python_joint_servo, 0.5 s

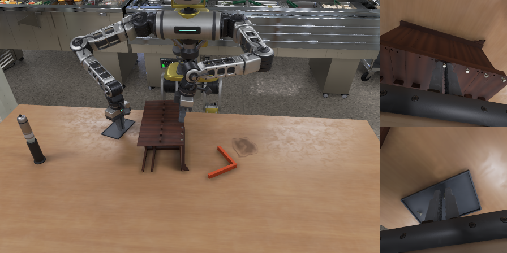R joints 56 67 -84 113 67 -72 -11, 354 -296 26, 0 0 -100, 87 -50 0, 8. L joints 84 21 -88 90 88 -78 -12, 458 6 171, 2 -20 -98, 99 15 -1, 6. Torso joints 413. Base. Camera 1437 143 888, -79 -8 -61, -9 100 -1
right.servo_j([0.973, 1.167, -1.469, 1.971, 1.169, -1.257, -0.191])
right.gripper.move(0.008)
left.servo_j([1.475, 0.366, -1.543, 1.579, 1.530, -1.369, -0.215])
left.gripper.move(0.006)
torso.move(0.413)
base.move(0.000, 0.000, 0.000)

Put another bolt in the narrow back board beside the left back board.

right.servo_j([0.951, 1.157, -1.479, 1.947, 1.150, -1.229, -0.202])
right.gripper.move(0.009)
left.gripper.move(0.000)
